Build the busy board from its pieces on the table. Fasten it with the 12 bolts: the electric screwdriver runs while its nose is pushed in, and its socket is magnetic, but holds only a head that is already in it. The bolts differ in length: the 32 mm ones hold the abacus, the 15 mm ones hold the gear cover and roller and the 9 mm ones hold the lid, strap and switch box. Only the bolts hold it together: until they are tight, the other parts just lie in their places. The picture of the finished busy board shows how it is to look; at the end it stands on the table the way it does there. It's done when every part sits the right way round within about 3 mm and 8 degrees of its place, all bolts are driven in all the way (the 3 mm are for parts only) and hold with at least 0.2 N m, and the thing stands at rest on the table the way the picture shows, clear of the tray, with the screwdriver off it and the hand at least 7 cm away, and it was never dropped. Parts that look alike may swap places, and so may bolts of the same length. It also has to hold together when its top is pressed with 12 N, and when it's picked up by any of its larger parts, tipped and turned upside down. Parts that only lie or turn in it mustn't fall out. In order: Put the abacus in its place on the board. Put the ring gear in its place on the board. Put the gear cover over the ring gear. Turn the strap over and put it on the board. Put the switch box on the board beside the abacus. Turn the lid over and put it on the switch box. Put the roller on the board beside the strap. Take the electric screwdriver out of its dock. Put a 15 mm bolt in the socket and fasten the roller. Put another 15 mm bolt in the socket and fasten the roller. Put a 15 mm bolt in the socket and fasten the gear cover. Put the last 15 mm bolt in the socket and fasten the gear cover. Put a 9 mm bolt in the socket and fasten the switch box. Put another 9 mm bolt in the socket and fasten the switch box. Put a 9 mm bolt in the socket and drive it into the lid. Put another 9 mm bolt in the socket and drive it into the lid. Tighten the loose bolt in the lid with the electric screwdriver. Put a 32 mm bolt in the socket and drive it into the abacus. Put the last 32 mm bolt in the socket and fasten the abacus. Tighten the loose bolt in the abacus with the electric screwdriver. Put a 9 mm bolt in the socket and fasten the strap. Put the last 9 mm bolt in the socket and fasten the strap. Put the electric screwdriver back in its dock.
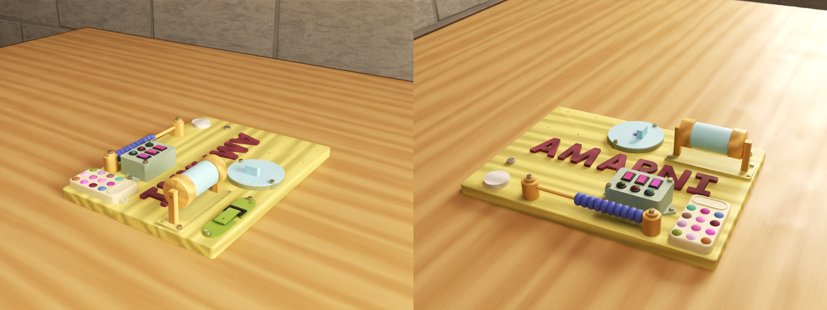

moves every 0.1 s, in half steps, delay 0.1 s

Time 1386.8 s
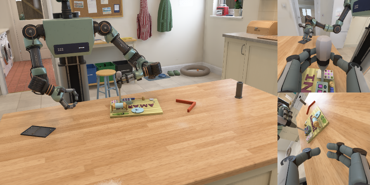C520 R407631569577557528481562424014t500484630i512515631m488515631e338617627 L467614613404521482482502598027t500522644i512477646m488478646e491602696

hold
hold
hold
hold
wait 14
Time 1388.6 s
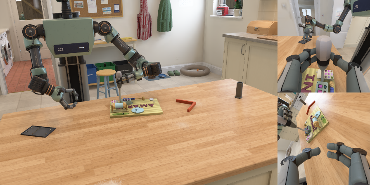C520 R407631569577557528481562424014t500484630i512515631m488515631e338617627 L467614613404521482482502598027t500522644i512477646m488478646e491602696

hold
hold
hold
hold
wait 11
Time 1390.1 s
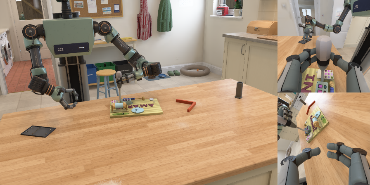C520 R407631569577557528481562424014t500484630i512515631m488515631e338617627 L467614613404521482482502598027t500522644i512477646m488478646e491602696

hold
hold
hold
hold
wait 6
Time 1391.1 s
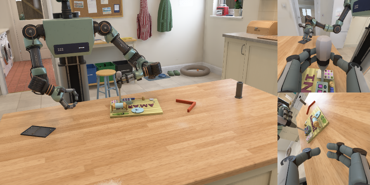C520 R407631569577557528481562424014t500484630i512515631m488515631e338617627 L467614613404521482482502598027t500522644i512477646m488478646e491602696

hold
hold
hold
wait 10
L498498501
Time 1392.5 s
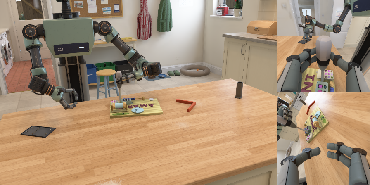C520 R407631569577557528481562424014t500484630i512515631m488515631e338617627 L467614613404521482482502598027t500522644i512477646m488478646e491602696

L498500501
L498500501
L498500501
L498500501
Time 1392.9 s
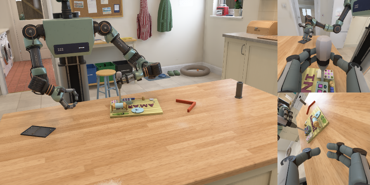C520 R407631569577557528481562424014t500484630i512515631m488515631e338617627 L467614613404521482482502598027t500522644i512477646m488478646e490603695

L498500501
L498500501
L498500501
L498502501
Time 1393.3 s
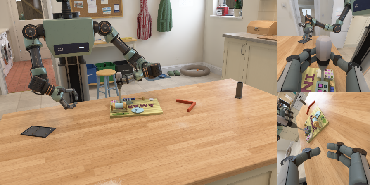C520 R407631569577557528481562424014t500484630i512515631m488515631e338617627 L467615613404521482482502598027t500522644i512477646m488478646e490603695

hold
L498500501
hold
hold
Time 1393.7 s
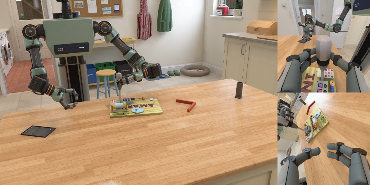C520 R407631569577557528481562424014t500484630i512515631m488515631e338617627 L467616613404521482482502598027t500522644i512477646m488478646e490603695

L498500501
L498502501
L498502501
L498500501
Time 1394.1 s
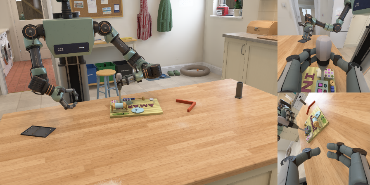C520 R407631569577557528481562424014t500484630i512515631m488515631e338617627 L467617613404521482482502598027t500522644i512477646m488478646e489603695

L498502501
L498496501
hold
hold
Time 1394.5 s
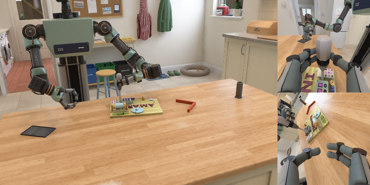C520 R407631569577557528481562424014t500484630i512515631m488515631e338617627 L466617613404521482482502598027t500522644i512477646m488478646e489604695

hold
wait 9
L498500501
L498502501
L498506501
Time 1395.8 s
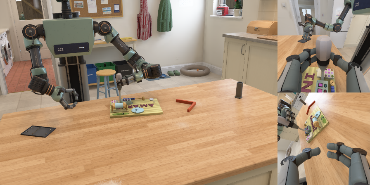C520 R407631569577557528481562424014t500484630i512515631m488515631e338617627 L466617613404521482482502598027t500522644i512477646m488478646e489604695

hold
hold
L499504502
hold
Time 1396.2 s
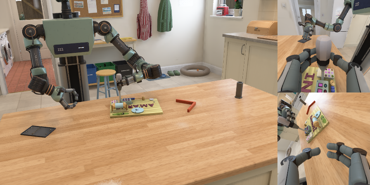C520 R407631569577557528481562424014t500484630i512515631m488515631e338617627 L466618613404521482482502598027t500522644i512477646m488478646e489604695

L498504501
hold
hold
L499506502
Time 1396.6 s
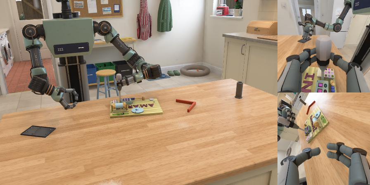C520 R407631569577557528481562424014t500484630i512515631m488515631e338617627 L466618613404521482482502598027t500522644i512477647m488478646e489604694

hold
hold
hold
hold
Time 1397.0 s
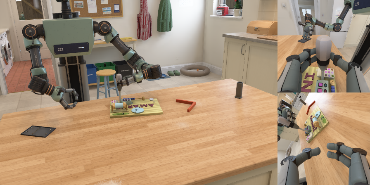C520 R407631569577557528481562424014t500484630i512515631m488515631e338617627 L466618613404521482482502598027t500522644i512477647m488478646e489604694

hold
hold
L498506501
hold
